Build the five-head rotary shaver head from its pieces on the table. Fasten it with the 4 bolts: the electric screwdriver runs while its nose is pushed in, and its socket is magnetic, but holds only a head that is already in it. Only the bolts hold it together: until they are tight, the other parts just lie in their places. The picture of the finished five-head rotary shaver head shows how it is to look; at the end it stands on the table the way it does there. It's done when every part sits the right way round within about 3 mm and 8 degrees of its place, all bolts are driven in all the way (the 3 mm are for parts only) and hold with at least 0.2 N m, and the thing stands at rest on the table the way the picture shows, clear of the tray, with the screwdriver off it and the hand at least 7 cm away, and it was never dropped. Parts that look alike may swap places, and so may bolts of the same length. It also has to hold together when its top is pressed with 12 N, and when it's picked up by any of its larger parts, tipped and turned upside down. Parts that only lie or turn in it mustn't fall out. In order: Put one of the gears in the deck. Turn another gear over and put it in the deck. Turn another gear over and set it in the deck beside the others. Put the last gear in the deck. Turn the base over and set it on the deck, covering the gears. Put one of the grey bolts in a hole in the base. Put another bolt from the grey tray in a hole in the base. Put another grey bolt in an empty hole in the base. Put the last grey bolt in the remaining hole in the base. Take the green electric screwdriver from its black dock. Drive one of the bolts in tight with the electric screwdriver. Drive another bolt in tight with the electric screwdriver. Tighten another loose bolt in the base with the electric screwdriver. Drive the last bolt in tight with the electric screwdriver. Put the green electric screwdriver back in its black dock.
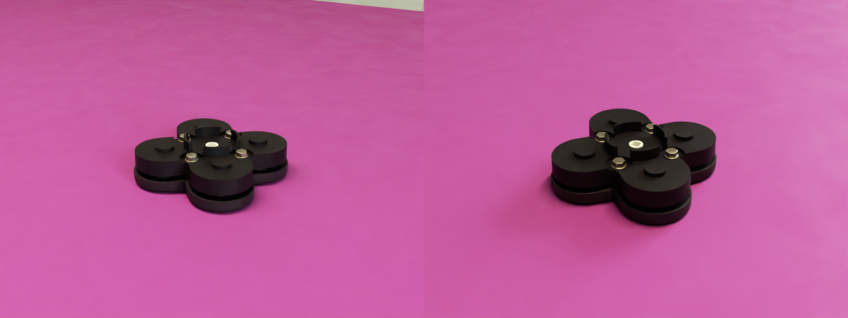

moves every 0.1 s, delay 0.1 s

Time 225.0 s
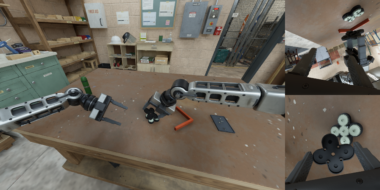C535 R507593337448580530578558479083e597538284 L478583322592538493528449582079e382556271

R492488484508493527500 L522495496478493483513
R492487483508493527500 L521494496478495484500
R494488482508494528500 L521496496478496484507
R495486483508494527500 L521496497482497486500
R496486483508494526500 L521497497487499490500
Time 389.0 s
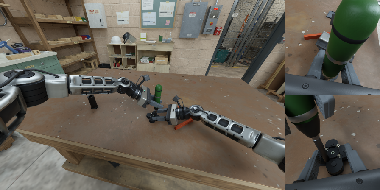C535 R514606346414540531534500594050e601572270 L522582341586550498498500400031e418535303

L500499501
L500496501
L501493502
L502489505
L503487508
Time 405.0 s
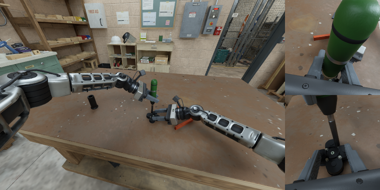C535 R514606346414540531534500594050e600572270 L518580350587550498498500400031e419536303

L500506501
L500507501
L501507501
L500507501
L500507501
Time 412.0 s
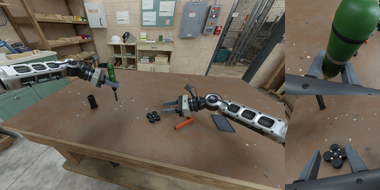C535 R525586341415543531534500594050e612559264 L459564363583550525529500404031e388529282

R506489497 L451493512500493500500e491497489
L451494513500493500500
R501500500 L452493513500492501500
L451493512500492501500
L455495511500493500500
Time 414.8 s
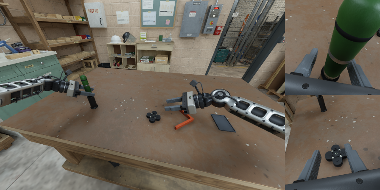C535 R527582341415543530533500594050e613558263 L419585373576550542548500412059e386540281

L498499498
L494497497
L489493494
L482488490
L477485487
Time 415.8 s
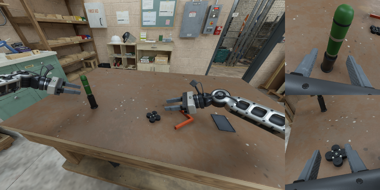C535 R527582341415543530533500594050e613558263 L405575365576550542548500412059e380536273

L499500500
hold
hold
L500500500
hold
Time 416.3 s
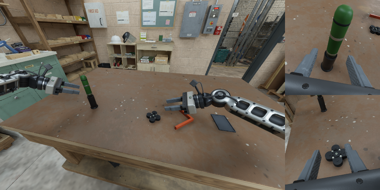C535 R527582341415543530533500594050e613558263 L405575365576550541548500412059e380536273

hold
hold
hold
hold
hold
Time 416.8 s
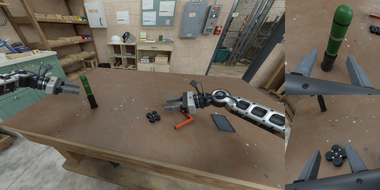C535 R527582341415543530533500594050e613558263 L405575365576550541548500412059e380536273

done
